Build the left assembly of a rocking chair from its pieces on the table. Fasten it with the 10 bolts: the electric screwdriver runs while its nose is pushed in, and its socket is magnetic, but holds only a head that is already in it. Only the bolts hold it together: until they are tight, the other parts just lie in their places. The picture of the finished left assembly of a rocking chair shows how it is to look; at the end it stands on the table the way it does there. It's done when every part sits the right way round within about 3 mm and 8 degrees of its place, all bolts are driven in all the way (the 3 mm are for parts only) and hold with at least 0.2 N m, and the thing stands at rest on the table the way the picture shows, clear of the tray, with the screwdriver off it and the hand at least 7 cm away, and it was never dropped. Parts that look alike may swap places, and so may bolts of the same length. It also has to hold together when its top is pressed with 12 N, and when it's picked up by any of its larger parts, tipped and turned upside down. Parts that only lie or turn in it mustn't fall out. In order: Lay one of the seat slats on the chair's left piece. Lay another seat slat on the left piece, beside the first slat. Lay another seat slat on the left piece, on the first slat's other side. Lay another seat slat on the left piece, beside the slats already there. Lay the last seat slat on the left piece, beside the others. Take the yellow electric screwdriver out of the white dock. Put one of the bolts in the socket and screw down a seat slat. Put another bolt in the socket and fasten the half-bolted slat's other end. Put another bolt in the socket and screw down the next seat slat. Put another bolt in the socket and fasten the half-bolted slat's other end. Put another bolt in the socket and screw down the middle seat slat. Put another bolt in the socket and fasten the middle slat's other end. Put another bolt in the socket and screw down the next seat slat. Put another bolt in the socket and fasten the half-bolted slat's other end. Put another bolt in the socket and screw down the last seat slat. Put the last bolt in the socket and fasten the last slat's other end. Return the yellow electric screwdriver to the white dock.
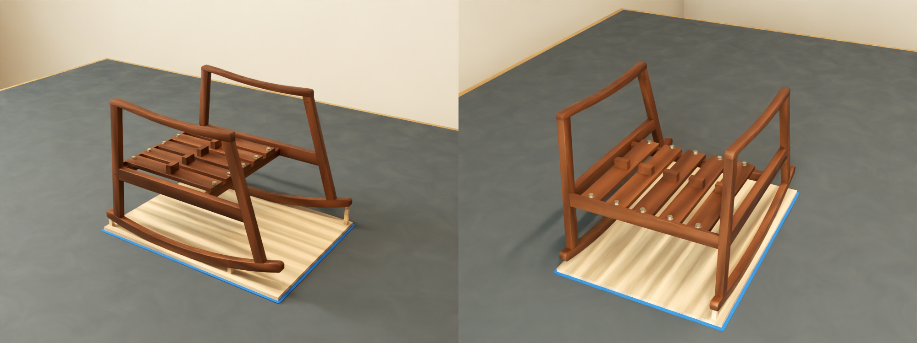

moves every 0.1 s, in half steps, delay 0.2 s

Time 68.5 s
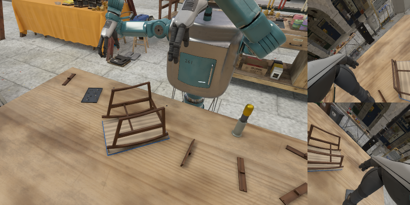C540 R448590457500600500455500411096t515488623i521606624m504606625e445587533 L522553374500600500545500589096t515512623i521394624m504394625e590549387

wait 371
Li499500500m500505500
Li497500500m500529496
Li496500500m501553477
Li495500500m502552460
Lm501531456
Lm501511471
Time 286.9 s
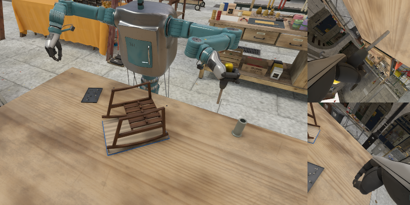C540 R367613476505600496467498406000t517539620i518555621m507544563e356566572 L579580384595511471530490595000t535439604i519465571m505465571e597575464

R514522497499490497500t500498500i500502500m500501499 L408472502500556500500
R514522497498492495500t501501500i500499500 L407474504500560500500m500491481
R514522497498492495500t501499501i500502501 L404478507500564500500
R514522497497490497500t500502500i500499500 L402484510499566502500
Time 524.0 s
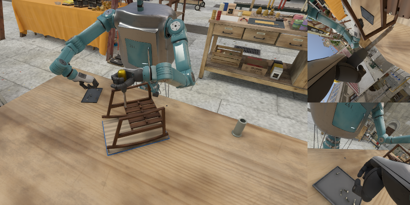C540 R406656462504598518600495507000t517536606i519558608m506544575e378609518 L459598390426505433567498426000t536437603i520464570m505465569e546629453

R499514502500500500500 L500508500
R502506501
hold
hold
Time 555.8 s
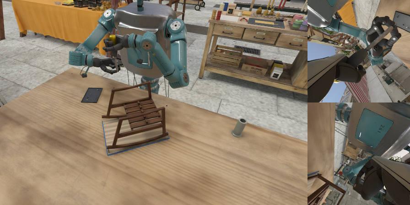C540 R455617450579530447557494582000t518541605i519554608m507545566e386621519 L441579444411505454546499411000t535437603i519464570m505465569e537629452

R497514501
R499514502 Li503490485
R500512500
R501508498
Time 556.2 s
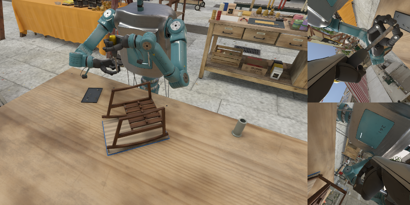C540 R455619450579530447557494582000t517541605i519554608m507545566e386622519 L441579444411504454546500411000t535437603i520464570m505465569e537629452

R500506500t500501500i500498499
hold
R500498500
hold
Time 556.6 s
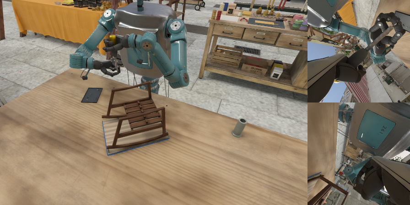C540 R455620450579530447557494582000t518542605i519553608m507545566e386623520 L441579444411504454546499411000t536437603i520464570m505465569e537629452

Ri500498499 Li502490485
hold
hold
hold
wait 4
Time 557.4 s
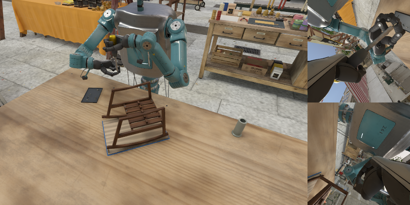C540 R455620450579530447557494582000t518542605i519552608m507545566e386623519 L441579444411504454546499411000t536437603i520464570m505465569e537629452

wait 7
Li501490485
hold
hold
hold
hold
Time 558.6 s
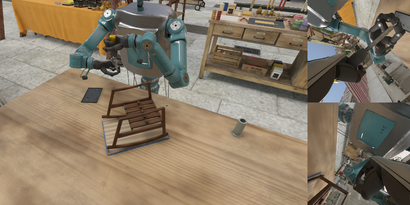C540 R455620450579530447557494582000t518542605i519552608m507545566e386623519 L441579444411504454546499411000t535437603i519464570m505465569e537629452

hold
Li502490485
hold
hold
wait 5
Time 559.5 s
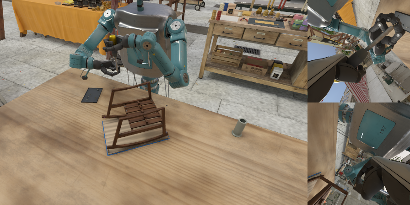C540 R455620450579530447557494582000t518542605i519552608m507545566e386623519 L441579444411504454546499411000t535437603i519464570m505465569e537629452

Li503490485
hold
hold
hold
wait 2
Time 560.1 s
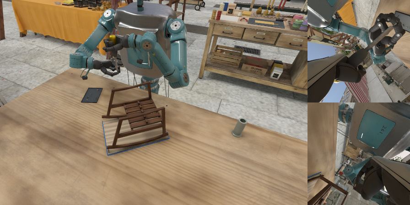C540 R455620450579530447557494582000t518542605i519552608m507545566e386623519 L441579444411504454546499411000t536437603i520464570m505465569e537629452

hold
hold
hold
Li502490485
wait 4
R495502502 L503496499
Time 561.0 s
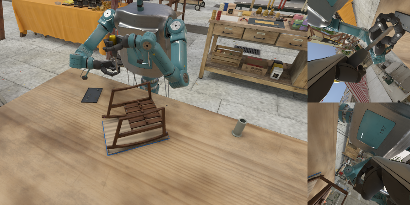C540 R455620450579530447557494582000t518542605i519552608m507545566e386623519 L441579444411504454546499411000t536437603i520464570m505465569e537629452

R479508509503506503500 L507486492
R462518516505514508500 L517476483
R445528522513530516500t501500500i500499499m500500502 L535470468
R435536525523544524500t500497501i500503500m499501504 L555468454500502500500
R438538524534558528500t500495501i499504500m499499507 L568472442500504500500
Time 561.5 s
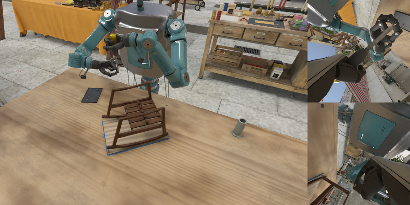C540 R449623452574535442564494577000t518542605i519552608m507545566e381624527 L443576441411504454546499411000t536437603i520464570m505465569e539626449

R444536520543566527500i500504500m500500504e441466566 L575476436500506500500
R453532517549570523500t500497501m500500502 L576484432501506498500
R459528512551570517500t500498500i500502500m500500502 L575490432501506498500
R463528508554572509500 L575498432500506500500
